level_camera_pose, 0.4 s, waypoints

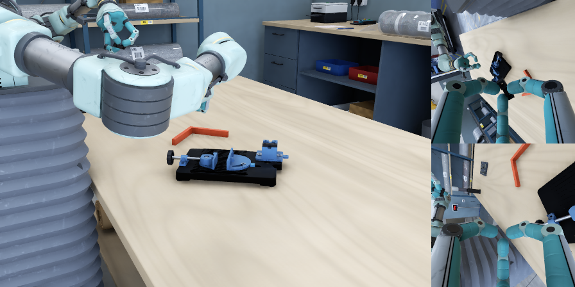R -90 253 1001, -43 54 73, 0 80 -59, 15, tips 0 -18 130, 12 7 130, -12 7 130. L -278 158 1273, 33 66 -67, -65 68 34, 13, tips 0 16 132, 12 -7 131, -11 -7 132. Base. Camera 438, 0 34 94, 100 1 0
R477563500457554573500580441015t500500500i500500500m500500500 L431540568533566433435568534013t500500500i500500500m500500500 B500500500

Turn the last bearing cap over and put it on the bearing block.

R472563515452531582479587455024t500498503i505503503m495503503 L451540548544524413448585497011m500501499
